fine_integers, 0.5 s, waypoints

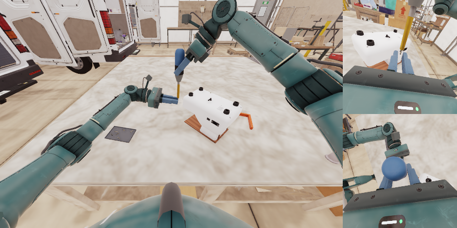R 570 -28 365, 12 60 -79, 98 -21 -1, 36. L 570 -20 222, -9 -99 -13, -100 9 0, 12. Base. Head 0 40. Camera 115 0 521, 77 0 -64, 0 -100 0
56978,-2778,36451,-20581,-16546,-6929,3597,56997,-1992,22235,12314,-13539,10829,1223,0,0,0,10,6980

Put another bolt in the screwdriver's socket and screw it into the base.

56477,-6480,41703,-20569,-16550,-6943,2625,54669,3835,23784,14591,-13642,9994,1923,-2,-18,-1,12,6988
